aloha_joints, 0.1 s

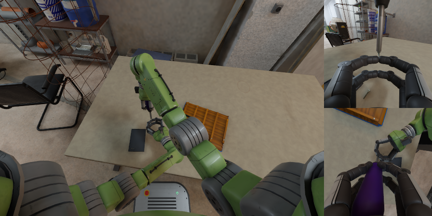R joints -31 17 63 30 120 149 -26, 512 69 998, -6 -2 -100, -100 6 6, 9, tips 19 -19 145, 18 6 145, -18 7 145, -18 -20 145. L joints -51 -2 18 52 63 99 -9, 507 66 840, 83 54 -11, 54 -84 -1, 0, tips 19 7 130, 18 -5 130, -18 -6 131, -18 6 130. Torso joints 752. Base. Head 0 56. Camera 105 0 1587, 56 0 -83, 0 -100 0
[-0.894, -0.035, 0.307, 0.912, 1.108, 1.727, -0.155, 0.00, 0.019, 0.007, 0.130, 0.018, -0.005, 0.130, -0.018, -0.006, 0.131, -0.018, 0.006, 0.130, -0.550, 0.294, 1.091, 0.529, 2.092, 2.595, -0.450, 0.07, 0.019, -0.019, 0.145, 0.018, 0.006, 0.145, -0.018, 0.007, 0.145, -0.018, -0.020, 0.145, 0.752, 0.000, 0.000, 0.000, 0.000, 0.977]

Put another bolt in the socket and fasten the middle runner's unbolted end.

[-0.893, -0.036, 0.310, 0.914, 1.108, 1.733, -0.162, 0.00, 0.019, 0.006, 0.130, 0.018, 0.000, 0.127, -0.018, -0.001, 0.128, -0.018, 0.001, 0.127, -0.550, 0.287, 1.099, 0.533, 2.091, 2.597, -0.451, 0.00, 0.017, -0.002, 0.138, 0.026, -0.020, 0.129, -0.010, -0.015, 0.132, -0.009, 0.006, 0.133, 0.752, 0.000, 0.000, 0.000, 0.000, 0.978]
